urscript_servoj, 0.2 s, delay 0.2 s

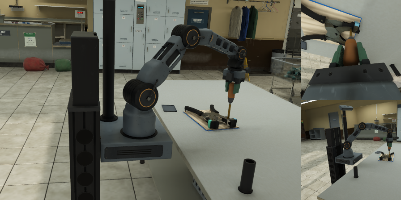R joints -21 36 74 0 70 -12, 564 194 198, 1 0 -100, 54 -84 0, 34. Torso joints 430. Base. Camera -151 -1150 567, 20 93 -29, 98 -20 5
servoj([-0.3660, 0.6243, 1.2982, 0.0080, 1.2172, -0.2097])
rq_move(163)
set_torso([0.430])
set_base([0.000, 0.000, 0.0000])

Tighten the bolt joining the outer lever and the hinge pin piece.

servoj([-0.3660, 0.6293, 1.3038, 0.0086, 1.2084, -0.2093])
rq_move(190)
